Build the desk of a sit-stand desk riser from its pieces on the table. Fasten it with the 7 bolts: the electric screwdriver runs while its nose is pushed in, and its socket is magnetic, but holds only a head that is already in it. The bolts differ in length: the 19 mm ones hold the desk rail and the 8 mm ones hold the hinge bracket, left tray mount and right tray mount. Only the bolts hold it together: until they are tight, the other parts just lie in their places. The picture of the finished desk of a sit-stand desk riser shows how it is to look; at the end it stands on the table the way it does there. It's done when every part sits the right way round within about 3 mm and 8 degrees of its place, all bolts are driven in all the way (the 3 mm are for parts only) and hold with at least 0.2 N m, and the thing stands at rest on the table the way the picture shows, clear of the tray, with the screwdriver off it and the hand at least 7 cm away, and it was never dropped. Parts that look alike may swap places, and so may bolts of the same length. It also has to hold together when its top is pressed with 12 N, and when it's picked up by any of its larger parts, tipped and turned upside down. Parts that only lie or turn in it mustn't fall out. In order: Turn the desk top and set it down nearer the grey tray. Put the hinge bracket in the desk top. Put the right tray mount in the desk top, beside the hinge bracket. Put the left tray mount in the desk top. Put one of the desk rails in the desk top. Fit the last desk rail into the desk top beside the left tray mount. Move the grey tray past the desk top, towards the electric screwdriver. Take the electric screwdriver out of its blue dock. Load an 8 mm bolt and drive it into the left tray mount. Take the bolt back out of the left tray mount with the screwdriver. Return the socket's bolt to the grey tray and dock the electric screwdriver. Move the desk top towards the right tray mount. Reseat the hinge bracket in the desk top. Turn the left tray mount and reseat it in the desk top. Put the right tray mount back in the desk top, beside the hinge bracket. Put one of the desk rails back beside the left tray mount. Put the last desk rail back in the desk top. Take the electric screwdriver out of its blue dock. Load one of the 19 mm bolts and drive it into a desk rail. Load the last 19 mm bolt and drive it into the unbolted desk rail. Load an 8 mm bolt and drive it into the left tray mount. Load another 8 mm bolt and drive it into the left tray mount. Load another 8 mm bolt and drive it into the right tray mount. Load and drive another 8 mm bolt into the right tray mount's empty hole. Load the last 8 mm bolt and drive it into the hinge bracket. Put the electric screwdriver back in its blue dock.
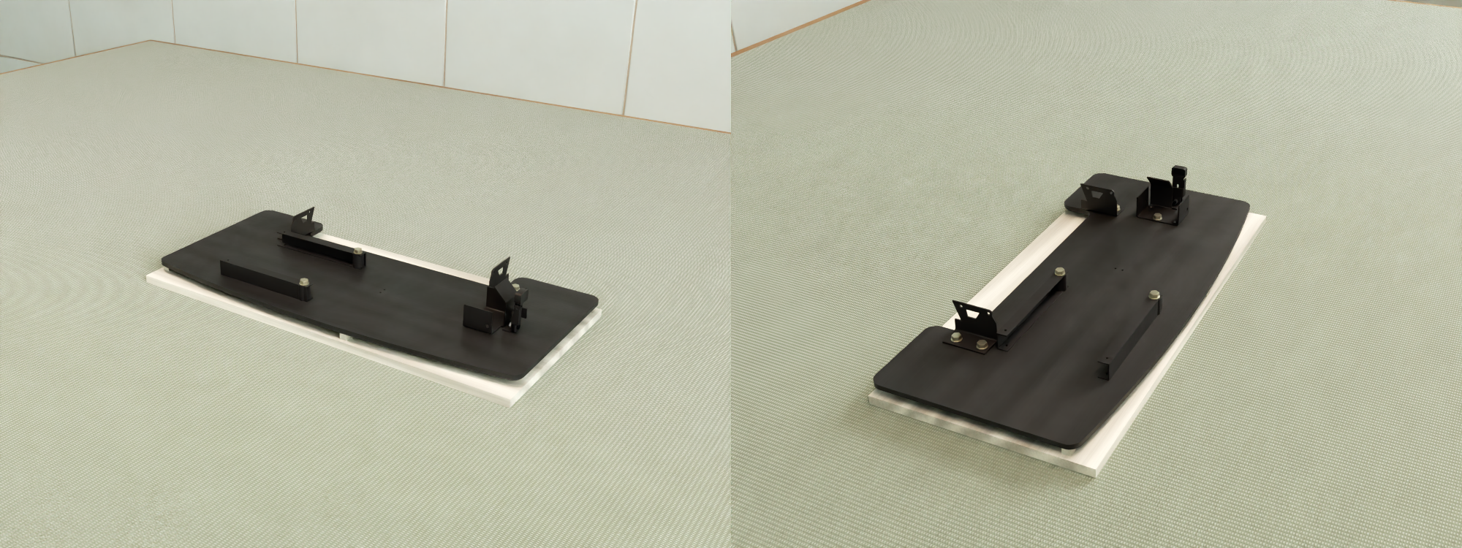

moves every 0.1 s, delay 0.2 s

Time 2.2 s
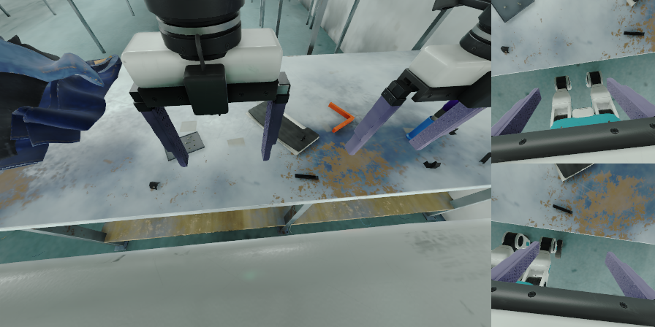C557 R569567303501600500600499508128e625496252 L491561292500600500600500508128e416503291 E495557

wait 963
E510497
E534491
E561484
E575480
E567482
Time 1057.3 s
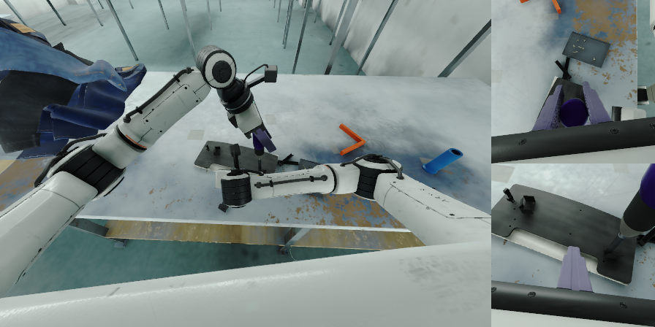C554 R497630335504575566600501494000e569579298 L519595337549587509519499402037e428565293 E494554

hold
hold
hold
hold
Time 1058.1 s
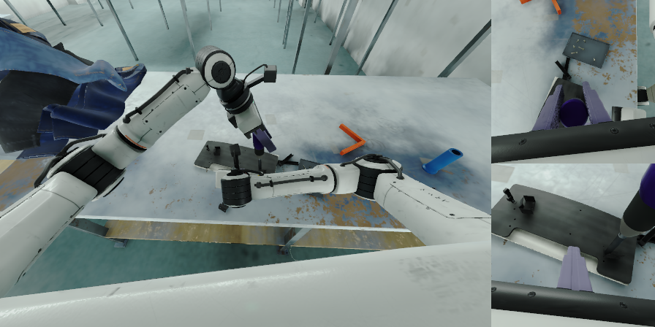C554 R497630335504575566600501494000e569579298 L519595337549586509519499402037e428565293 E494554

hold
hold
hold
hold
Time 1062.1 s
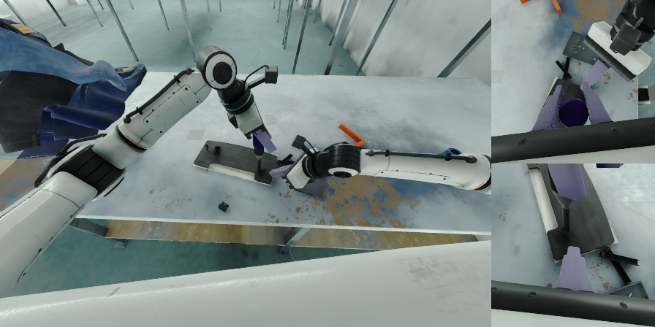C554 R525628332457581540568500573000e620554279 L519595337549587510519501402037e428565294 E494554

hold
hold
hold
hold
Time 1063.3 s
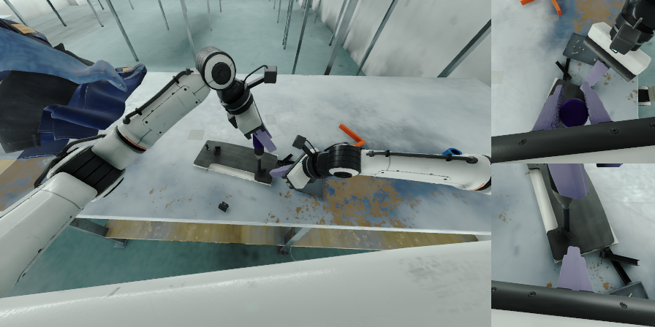C554 R525628333457581540568500573000e621554279 L519595338549586510519501402037e428566294 E494554

hold
hold
hold
hold
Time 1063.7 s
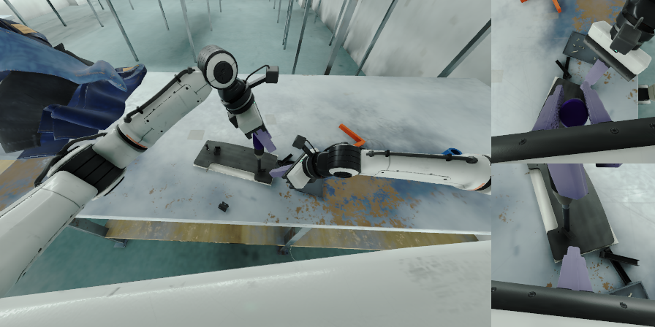C554 R525628333456581540568500573000e621554279 L519595337548587510519501402037e428565294 E494554

hold
hold
hold
hold
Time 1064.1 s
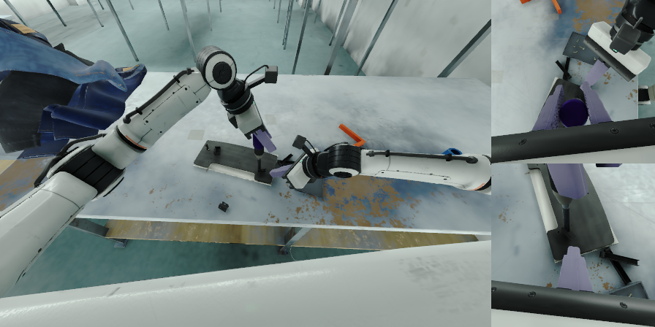C554 R525628332457581540568500573000e621554279 L519595337549587510519501402037e428565294 E494554

hold
hold
hold
hold
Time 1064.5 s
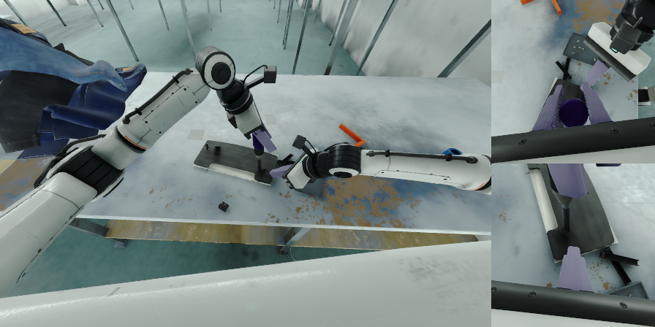C554 R525628333457581540568500573000e621554279 L519595338549586510519501402037e428566294 E494554

hold
hold
hold
hold
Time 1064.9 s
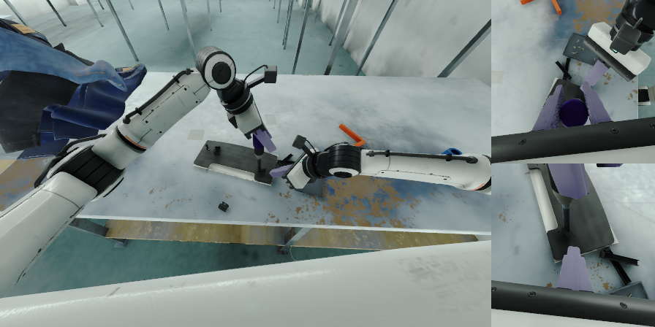C554 R525628332457581540568500573000e621554279 L519595338549587510519501402037e428565294 E494554

hold
hold
hold
hold
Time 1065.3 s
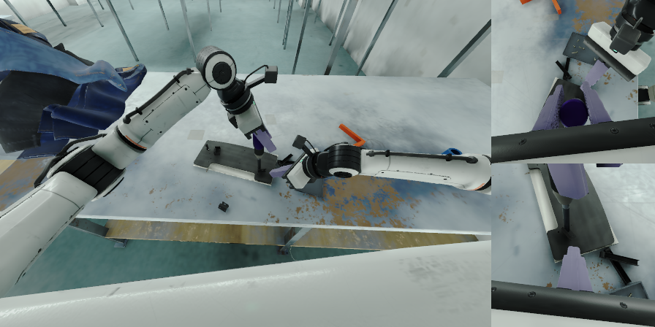C554 R525628332456581540568500573000e621554279 L519595337549587510519501402037e428565294 E494554

hold
hold
hold
hold
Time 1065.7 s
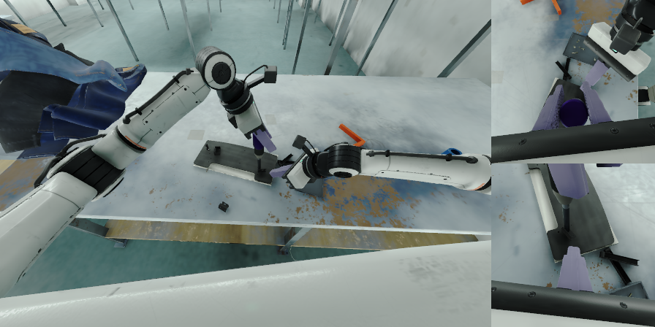C554 R525628332457581540568500573000e621554279 L519595338550586510519501402037e428565294 E494554

hold
hold
hold
hold
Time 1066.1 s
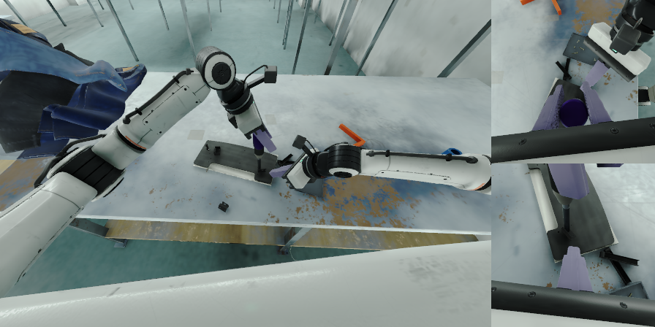C554 R525628332457581540568500573000e621554279 L519595338549586510519501402037e428565294 E494554

hold
hold
hold
hold
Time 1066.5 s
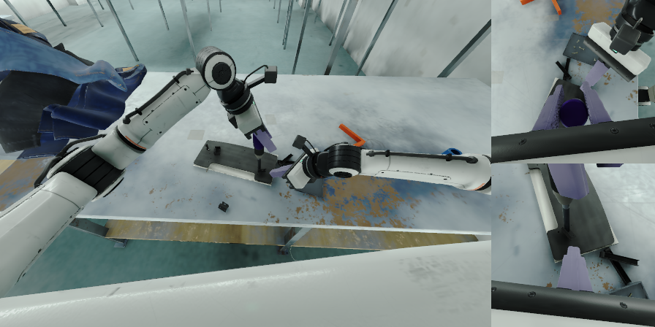C554 R525628332457581540568500573000e621554279 L519595337549586510519501402037e428565294 E494554

hold
hold
hold
hold
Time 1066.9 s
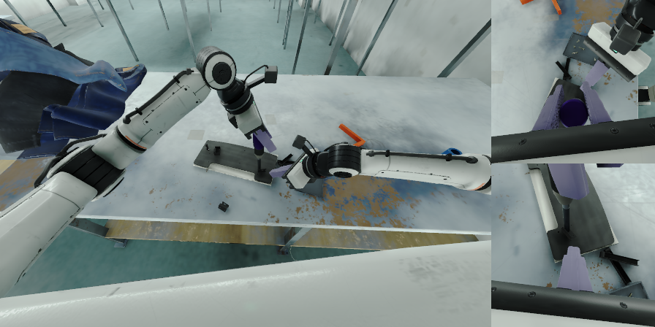C554 R525628332456581540568500573000e621554279 L519595338549586510519501402037e428565294 E494554

hold
hold
hold
hold
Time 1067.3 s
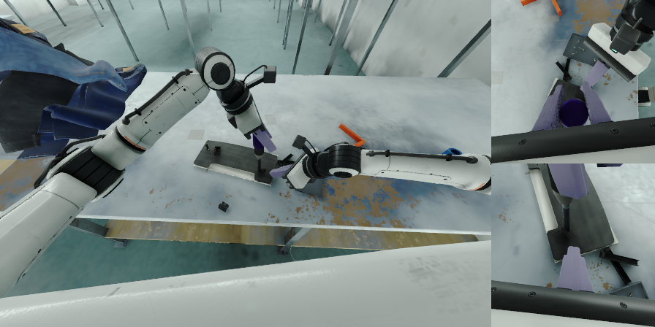C554 R525628332457581540568500573000e621554279 L519594338550586510519501402037e428566294 E494554

hold
hold
hold
L498501501
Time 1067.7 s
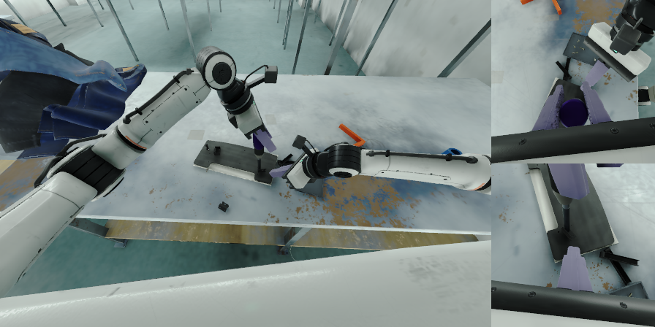C554 R525628332456581540568500573000e621554279 L519595337549587510519501402037e428565294 E494554

hold
hold
hold
hold
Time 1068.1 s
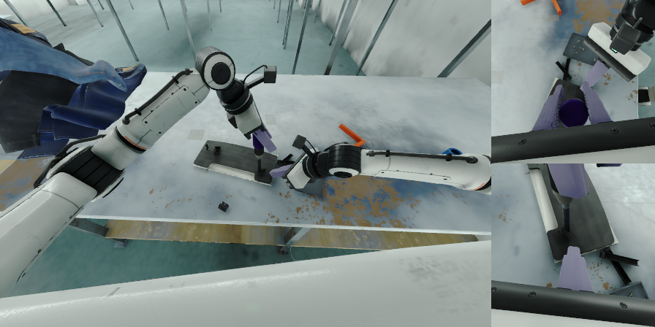C554 R525628332457581540568500573000e621554279 L519594337550586510519501402037e428566294 E494554

hold
hold
hold
hold
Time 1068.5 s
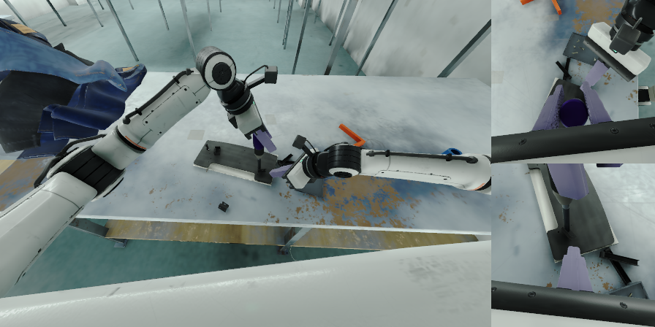C554 R525628332456581540568500573000e621554279 L519594337549586510519501402037e428565294 E494554

hold
hold
hold
hold
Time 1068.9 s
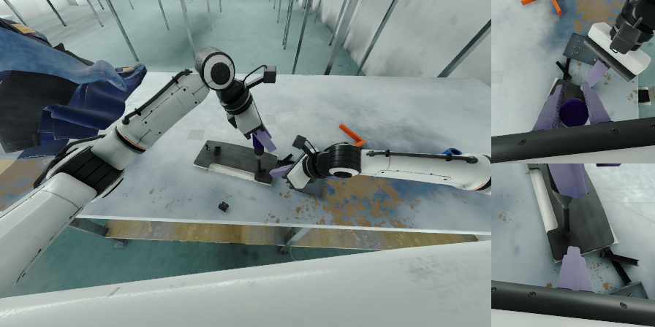C554 R525628332457581540568500573000e621554279 L519595337549587510519501402037e428566293 E494554

hold
hold
hold
hold
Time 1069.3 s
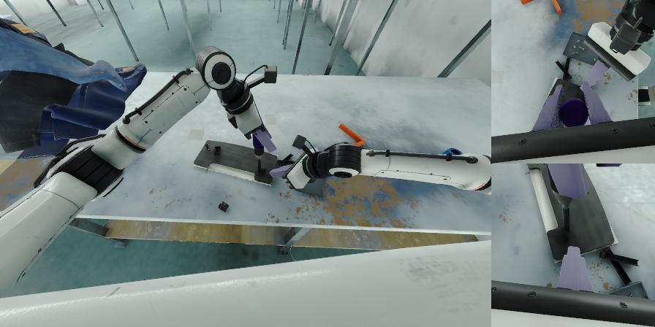C554 R525628332456581540568500573000e621554279 L519595337549587510519501402037e428565294 E494554

L499500502
R500524500
L499499501
hold
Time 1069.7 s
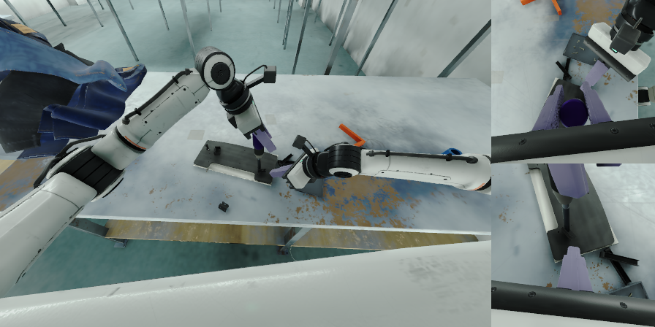C554 R525628332457581540568500573000e621554279 L519594338550586510519501402037e428566294 E494554

L499498501
L499497501
R500523500
L499496501
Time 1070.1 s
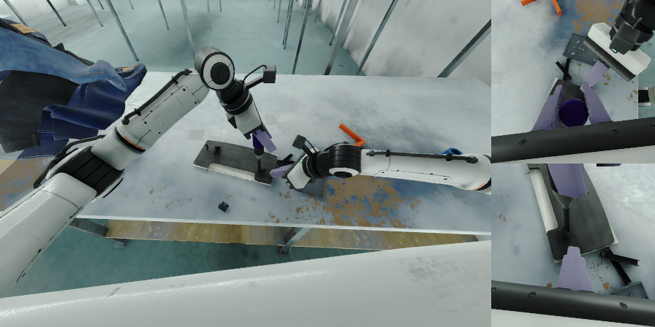C554 R525628332457581540568500573000e621554279 L519594337550586510519500402037e427566293 E494554

hold
hold
hold
hold
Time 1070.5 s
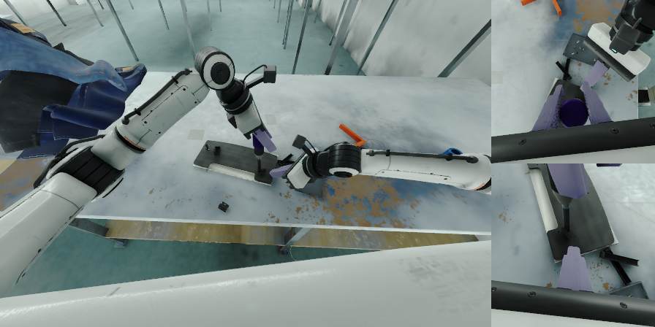C554 R525628332457581540568500574000e621554279 L519594337550586510519500402037e428566293 E494554

hold
hold
hold
hold
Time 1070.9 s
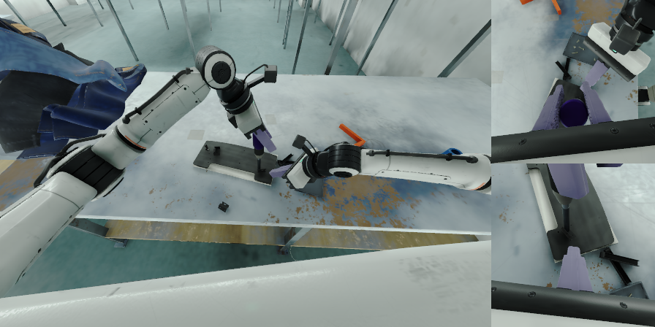C554 R524627332456581540568500574000e621554279 L519594337549587509519500402037e428565293 E494554

hold
hold
hold
hold
